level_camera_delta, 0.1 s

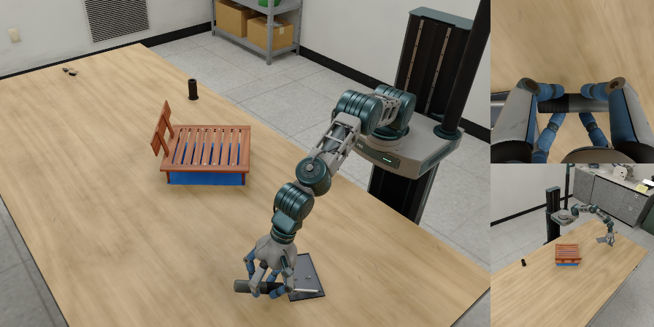R 47 935 709, -25 95 -17, -78 -9 62, 42, tips 0 -31 156, 32 0 156, 0 30 156, -29 0 155. Base. Camera 1746, 0 61 79, 100 0 0

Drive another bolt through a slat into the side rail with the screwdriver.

R502499501500500501485t498527487i474488488m488472485r539490474 B500500500
